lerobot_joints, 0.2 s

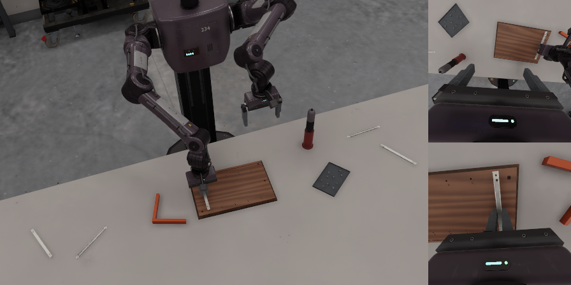R joints 94 15 -127 65 -58 18 -33, 583 -139 810, 0 1 -100, -5 -100 -1, 9. L joints 127 12 -121 69 -85 41 139, 568 108 1121, 0 0 -100, 0 -100 0, 110. Torso joints 724. Base. Camera 1668 -314 2324, -65 14 -75, 29 95 -7
{"right_j1.pos": 93.6, "right_j2.pos": 14.8, "right_j3.pos": -126.7, "right_j4.pos": 64.9, "right_j5.pos": -57.7, "right_j6.pos": 17.6, "right_j7.pos": -33.0, "right_grip.pos": 8, "left_j1.pos": 127.2, "left_j2.pos": 11.9, "left_j3.pos": -120.6, "left_j4.pos": 69.1, "left_j5.pos": -84.6, "left_j6.pos": 41.0, "left_j7.pos": 139.2, "left_grip.pos": 100, "t1.pos": 723.5, "forward.pos": 0.0, "left.pos": 0.0, "turn_left.pos": 0.0}

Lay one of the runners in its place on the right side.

{"right_j1.pos": 93.1, "right_j2.pos": 14.8, "right_j3.pos": -126.8, "right_j4.pos": 64.5, "right_j5.pos": -57.4, "right_j6.pos": 17.5, "right_j7.pos": -33.0, "right_grip.pos": 0, "left_j1.pos": 127.2, "left_j2.pos": 11.9, "left_j3.pos": -120.6, "left_j4.pos": 69.1, "left_j5.pos": -84.6, "left_j6.pos": 41.0, "left_j7.pos": 139.2, "left_grip.pos": 100, "t1.pos": 723.5, "forward.pos": 0.0, "left.pos": 0.1, "turn_left.pos": 0.0}
